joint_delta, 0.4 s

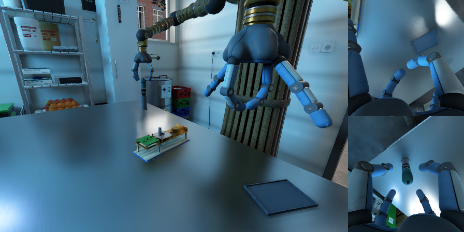R joints 101 92 -116 121 78 -64 8, 409 -576 235, 3 3 -100, 97 23 4, 100, tips 0 -60 179, 59 0 179, 0 60 179, -60 0 179. L joints 68 60 -92 115 61 -100 36, 581 322 240, 0 1 -100, -99 15 0, 15, tips 0 17 163, 146 0 157, -1 -17 163, -146 0 157. Torso joints 477. Base. Camera 945 519 345, -57 -76 -32, -80 60 1

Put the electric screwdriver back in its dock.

R492536529519534470513501t500500500i500500500m500500500r500500500 L500501502502502498501499t500501500i500500500m500500500r500500500 T498 B500500500
